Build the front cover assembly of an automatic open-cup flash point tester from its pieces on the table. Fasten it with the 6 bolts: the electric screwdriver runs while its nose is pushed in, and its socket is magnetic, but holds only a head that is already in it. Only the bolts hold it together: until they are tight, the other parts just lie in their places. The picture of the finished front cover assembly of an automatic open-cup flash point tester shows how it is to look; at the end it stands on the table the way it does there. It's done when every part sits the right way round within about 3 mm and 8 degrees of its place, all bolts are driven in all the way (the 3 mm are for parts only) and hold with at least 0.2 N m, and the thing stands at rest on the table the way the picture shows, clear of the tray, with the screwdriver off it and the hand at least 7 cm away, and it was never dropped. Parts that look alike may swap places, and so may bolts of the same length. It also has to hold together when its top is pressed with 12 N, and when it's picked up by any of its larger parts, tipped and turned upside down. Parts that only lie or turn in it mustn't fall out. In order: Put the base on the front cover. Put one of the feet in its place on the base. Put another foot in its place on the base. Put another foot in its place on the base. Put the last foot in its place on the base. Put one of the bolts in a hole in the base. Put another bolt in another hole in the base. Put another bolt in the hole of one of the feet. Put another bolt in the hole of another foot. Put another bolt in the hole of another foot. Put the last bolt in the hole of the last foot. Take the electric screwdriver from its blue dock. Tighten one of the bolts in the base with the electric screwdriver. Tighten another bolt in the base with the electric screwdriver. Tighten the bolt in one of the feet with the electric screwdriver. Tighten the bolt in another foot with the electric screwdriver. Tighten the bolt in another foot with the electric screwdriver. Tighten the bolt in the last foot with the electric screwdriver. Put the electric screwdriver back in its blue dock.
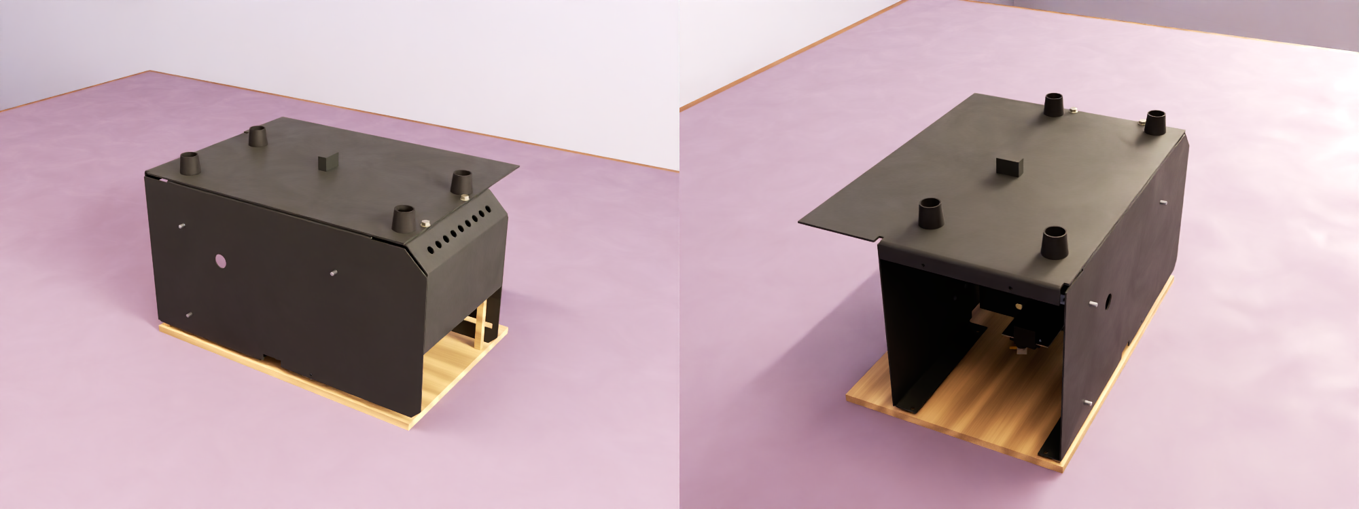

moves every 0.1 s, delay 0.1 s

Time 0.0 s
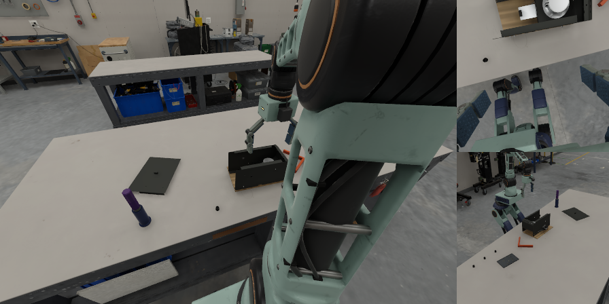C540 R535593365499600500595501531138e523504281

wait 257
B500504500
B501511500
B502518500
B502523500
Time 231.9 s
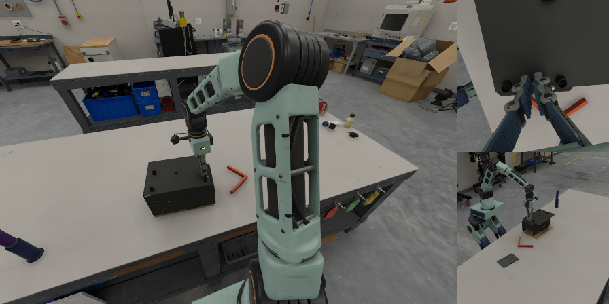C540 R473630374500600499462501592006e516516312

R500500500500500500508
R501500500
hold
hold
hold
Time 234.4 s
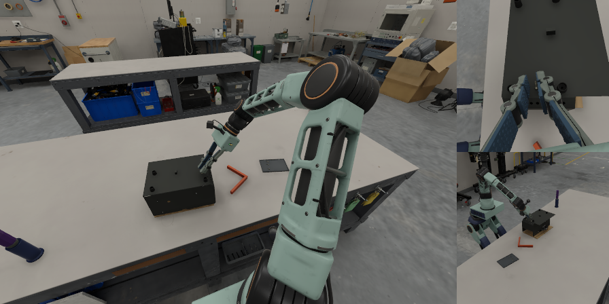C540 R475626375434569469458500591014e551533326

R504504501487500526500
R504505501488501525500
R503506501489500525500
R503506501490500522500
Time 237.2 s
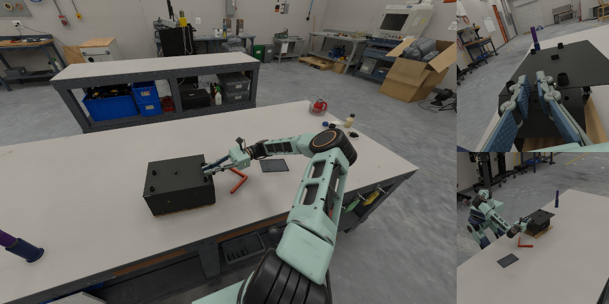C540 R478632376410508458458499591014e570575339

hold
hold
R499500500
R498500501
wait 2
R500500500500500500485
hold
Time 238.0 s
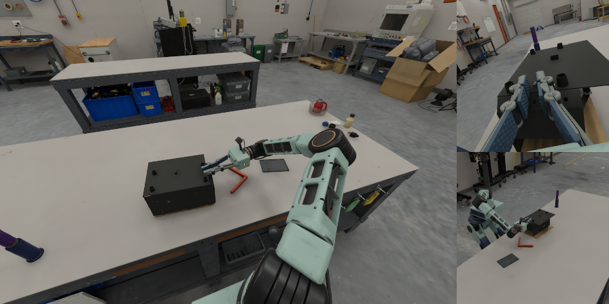C540 R477632376410508458458500591014e570575339

hold
hold
hold
hold
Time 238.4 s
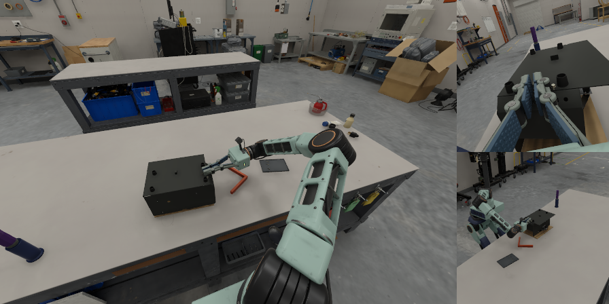C540 R477632376410508458458500591005e570575339

hold
hold
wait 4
R500495500
R499487501
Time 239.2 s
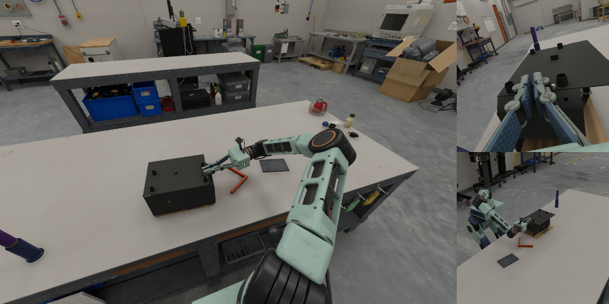C540 R477632376410508458458500591005e570575339

R499477501502500497500
R498469501505498493500
R496473501510496487500
R493485503514494482500
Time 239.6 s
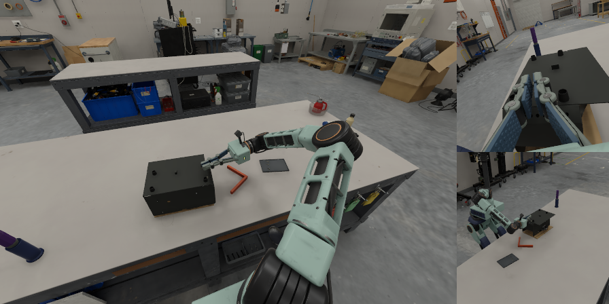C540 R477623376410514458457499590005e569566337

R492494504515494479500
R493499504515494479500
R494501504516494479500
R495502504516494479500
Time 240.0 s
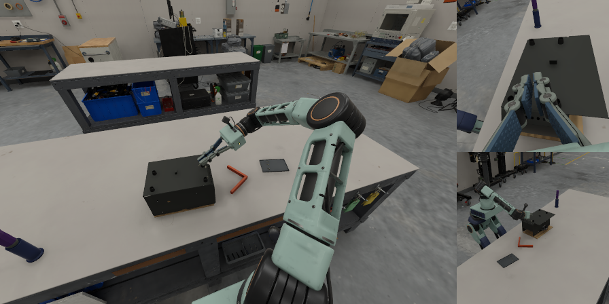C540 R474619378424548457448494585005e557547334

R495501504516494478500
R495501504516494478500
R496501504516494478500
R496501504516494478500
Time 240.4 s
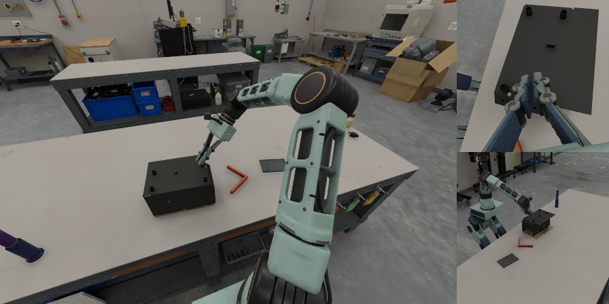C540 R472620380448578466438493578005e543533329

R496501504516494479500
R495501505515494480500
R496500505513495483500
R496500503511496486500
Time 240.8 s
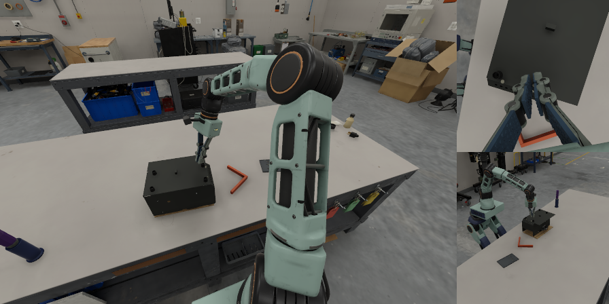C540 R470620382478596482430497571005e528523322

R497502501507497491500
R498506500504498495500
R500506500
R500502500501500499500
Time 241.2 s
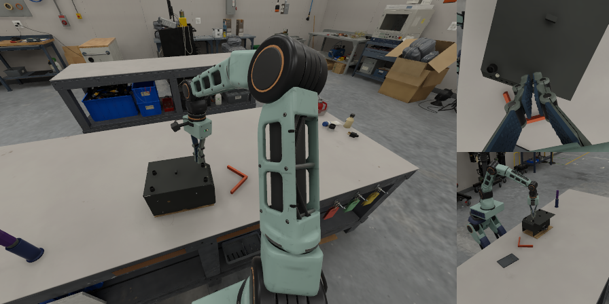C540 R469621383494600493426500568005e521521319

hold
hold
hold
hold
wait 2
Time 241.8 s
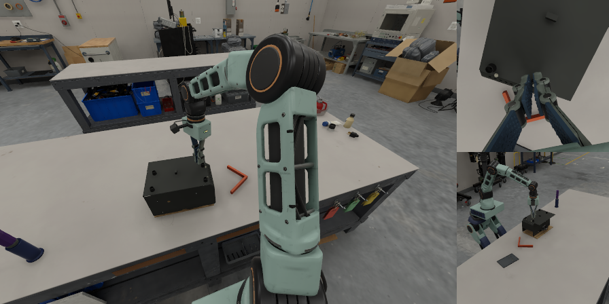C540 R469622383495600494426500568005e520521319

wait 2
R501501501
R501502502
R502503503
R502503503
R502504503
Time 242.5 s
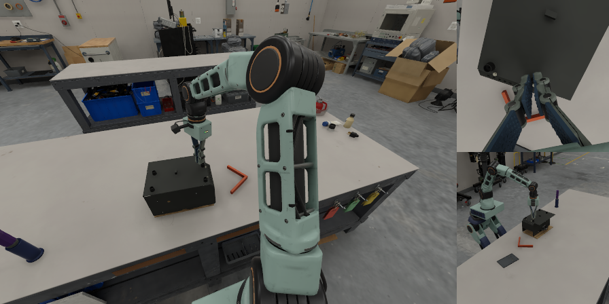C540 R470623383495600494426500568005e521521320

R501505502
R500506500
R500506499
R500504500
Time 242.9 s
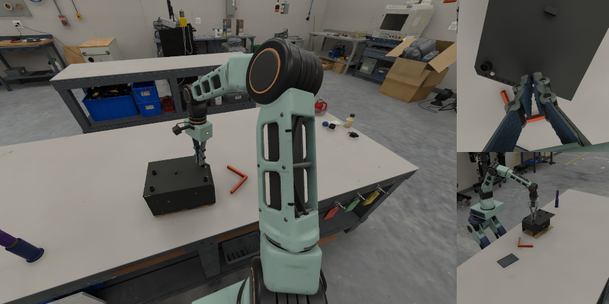C540 R470625384495600494426501568005e521522321

R500503500
R500503500
R500500500
hold
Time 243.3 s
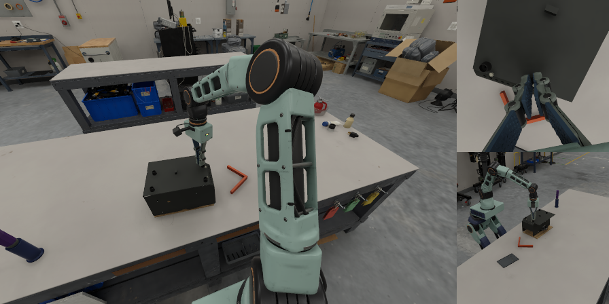C540 R470626384495600494426500568005e520522321

hold
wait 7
R501499501499500500500
R502499501
hold
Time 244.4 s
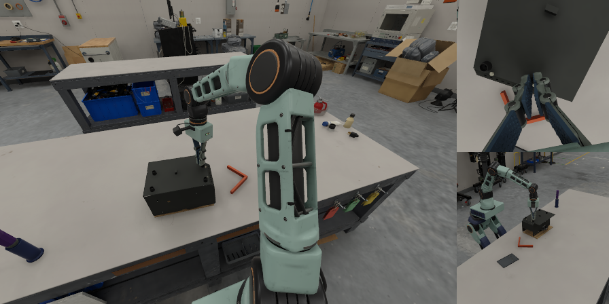C540 R470625384495600493426501568005e521523322

R500500500500500499500
R500501500
R500502500
R500502500
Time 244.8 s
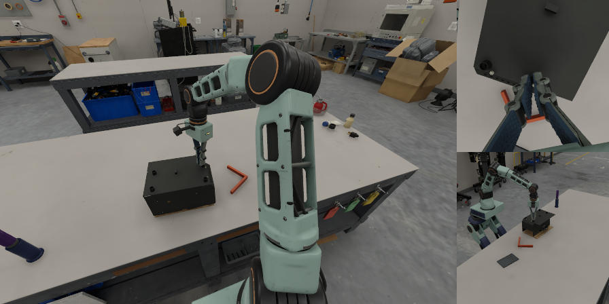C540 R471626384496600493426502568005e520523322

R500502500
R500503500
R500500500
hold
hold
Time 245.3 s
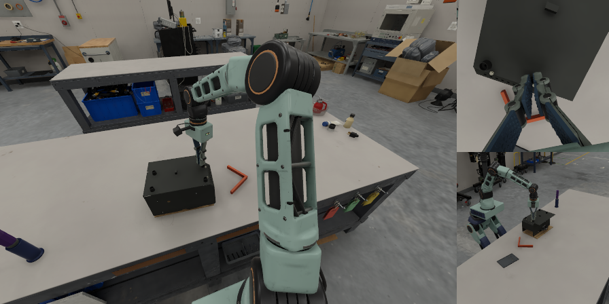C540 R471626384496600493426502568005e520523322

hold
hold
hold
hold
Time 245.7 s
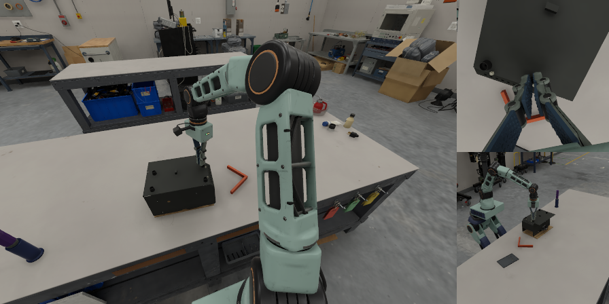C540 R471626384496600493426502568005e520523322

hold
hold
R500499500
R499498500499500500500
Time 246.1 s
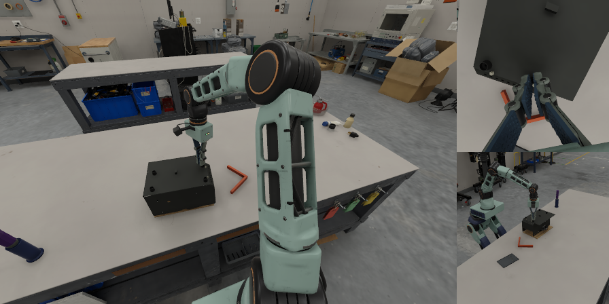C540 R471626384496600493426502568005e520523322

hold
hold
R500501500
R499502500
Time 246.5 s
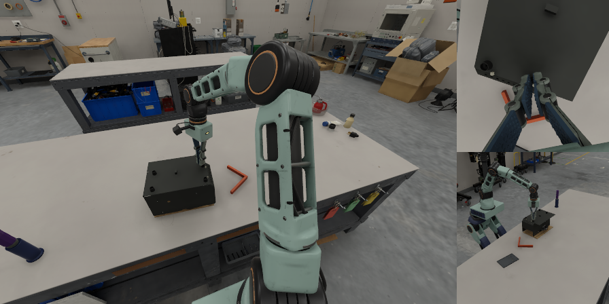C540 R470625384496600492426502568005e520523322

hold
R500502500
hold
R500500500
hold
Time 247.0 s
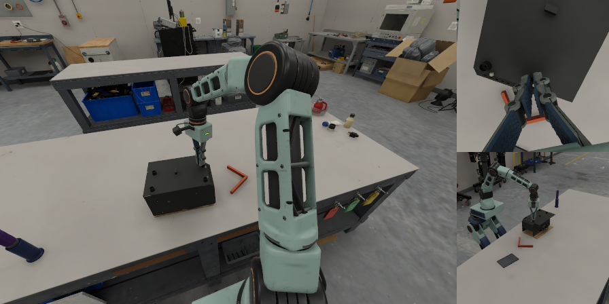C540 R470626384496600492426502568005e520523322

hold
hold
hold
hold
hold
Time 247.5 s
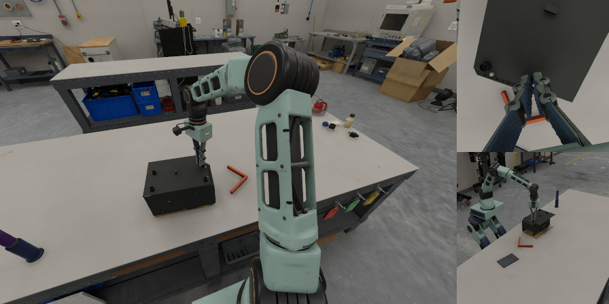C540 R470626384496600492426502568005e520523322

hold
hold
hold
R501499500
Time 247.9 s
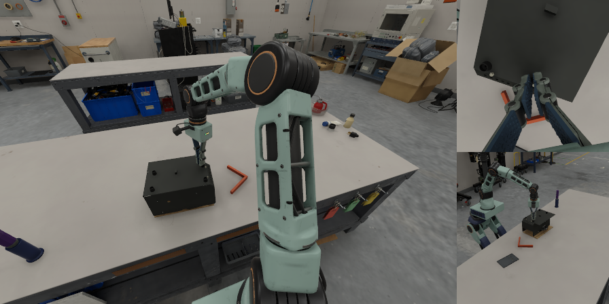C540 R470626384496600492426502568005e520523322

R501498500501500500500
hold
hold
R500501500
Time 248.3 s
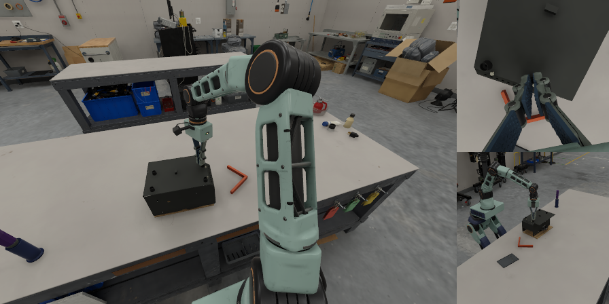C540 R470625384496600493426502568005e520523322

R500502500
R500503500
hold
R500502500
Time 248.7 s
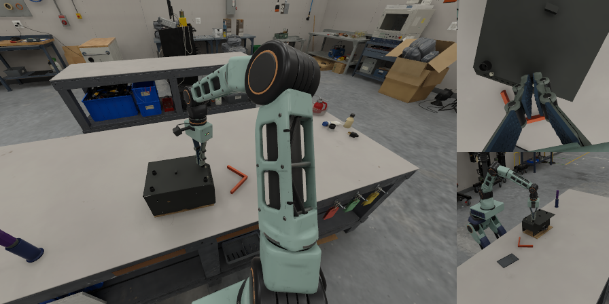C540 R470626384496600493426502568005e520523322

R500502500
hold
hold
hold
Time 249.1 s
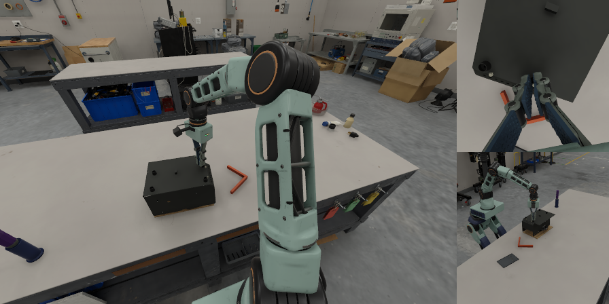C540 R470627384496600493426502568005e520523322

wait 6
R500499501499500501500
R501498501
hold
hold
hold
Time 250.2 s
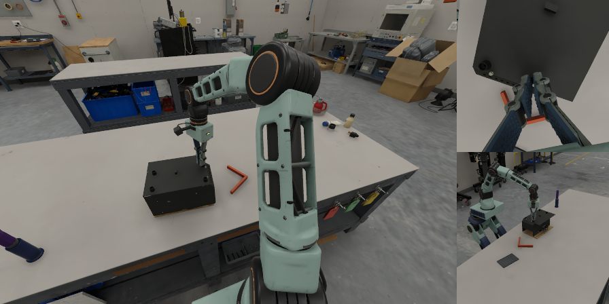C540 R471626385495600492426502568005e521523323

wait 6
R500501500499500500500
R500502500498500500500
hold
hold
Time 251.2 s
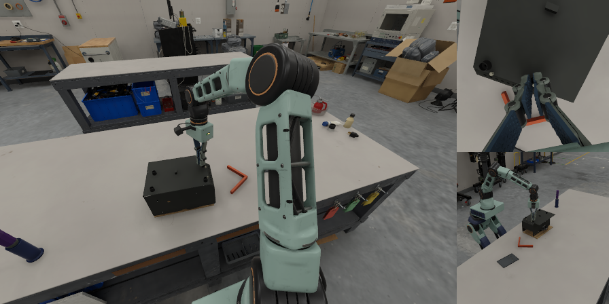C540 R471627384495599490426503568005e521524323

hold
hold
hold
hold
hold
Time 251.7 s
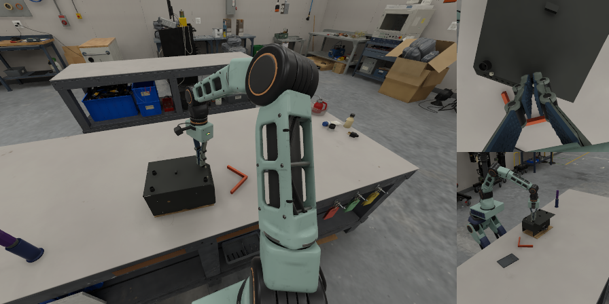C540 R471627385495599490426503568005e521524324

hold
hold
hold
R500499501
hold
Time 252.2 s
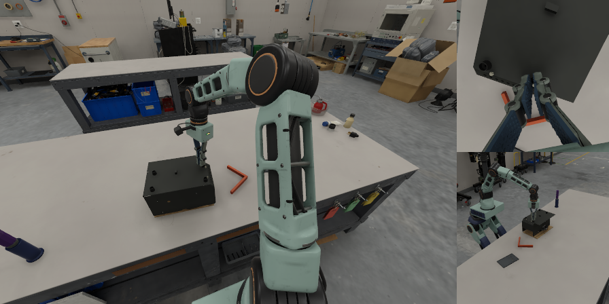C540 R471627385495599490426503568005e521524324

hold
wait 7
R500500500500500500514
R500500500500500500505
hold
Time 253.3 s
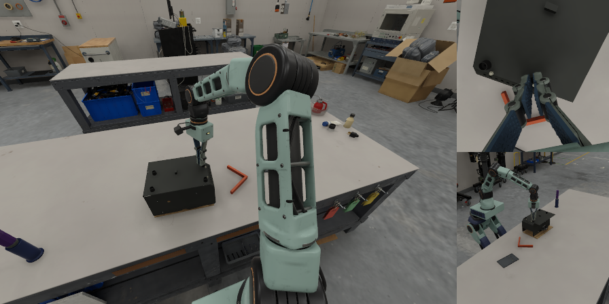C540 R471626385495599490426503568006e521524324

hold
hold
hold
hold
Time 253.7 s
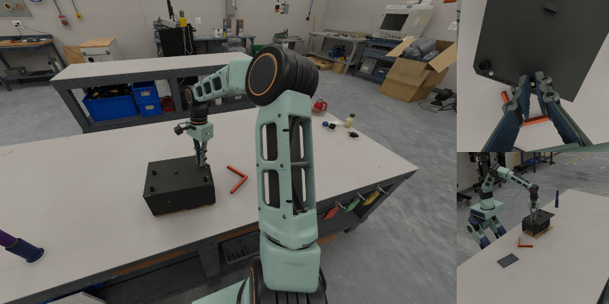C540 R471626385495599490426503568011e521524324

hold
hold
hold
hold
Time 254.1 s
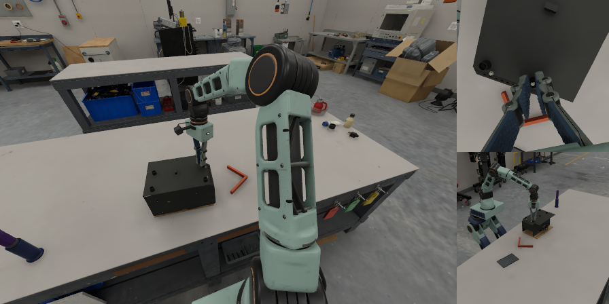C540 R471626385495599490426503568011e521524324

hold
hold
hold
hold
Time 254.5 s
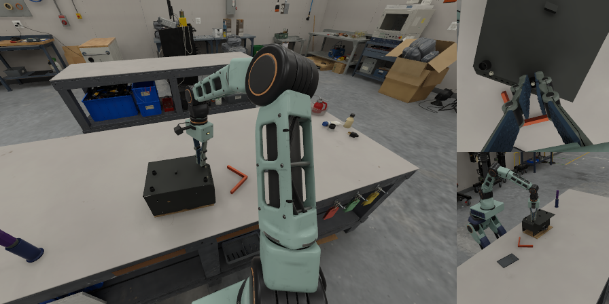C540 R471626385495599490426503568011e521524324

hold
hold
hold
hold
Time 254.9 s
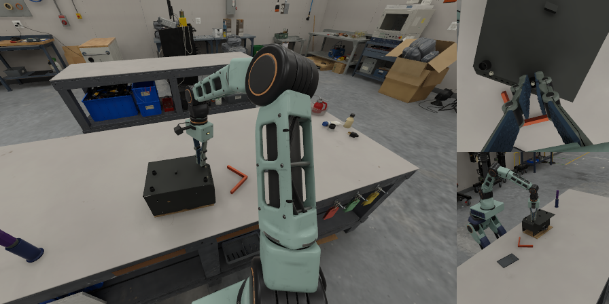C540 R471626385495599490426503568011e521524324

hold
hold
hold
hold
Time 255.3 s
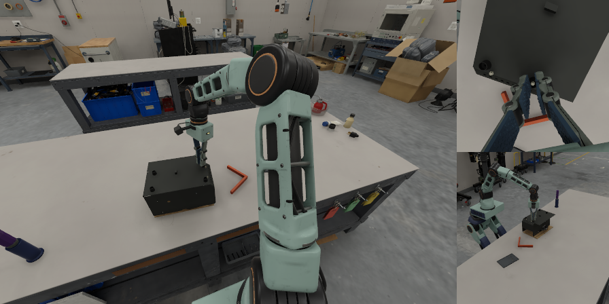C540 R471626385495599490426503568011e521524324

hold
hold
hold
hold
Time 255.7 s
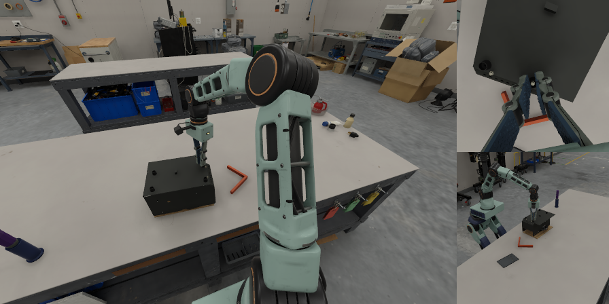C540 R471626385495599490426503568011e521524324

hold
hold
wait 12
R500498500
R500491501
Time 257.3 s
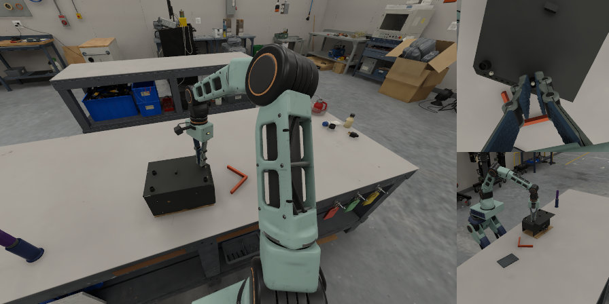C540 R471626385495599490426503568011e521524324

R504486503500502500505
R517486508500508499500
R530491513500514498509
R541499517500518498500
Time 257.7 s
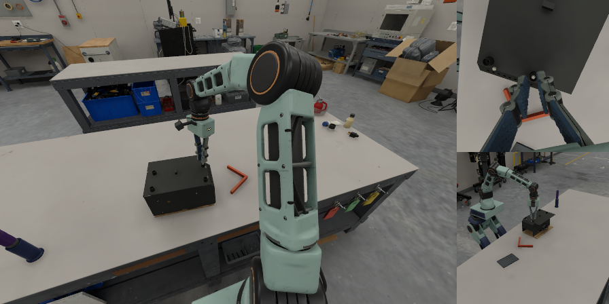C540 R474622386495599491430503571016e522523322

R547507518501519498500
R548514518501520498500
R546519518501520498500
R545523519501519498500
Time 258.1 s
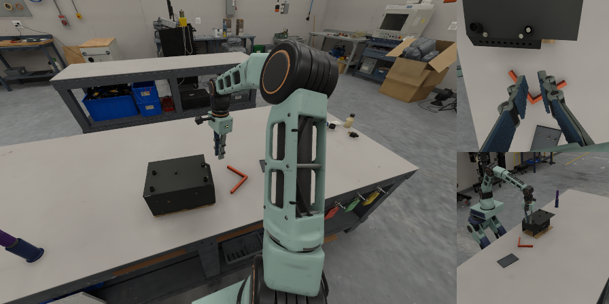C540 R495625394495600493456504590020e528524323

R544524520501519498505
R544525521501519498500
R544525522501519498497
R545524519501519499500
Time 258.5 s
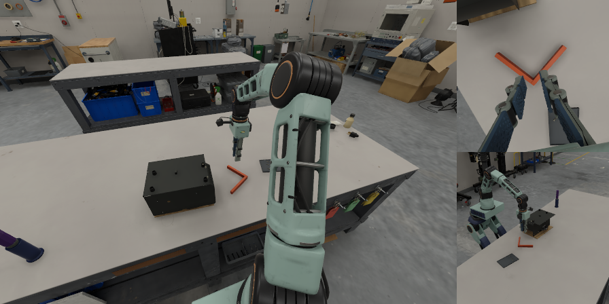C540 R512634402496600495480504598025e532528327

R547522518502519499500
R547521519502519498500
R547522521501519498500
R545525522501519498500
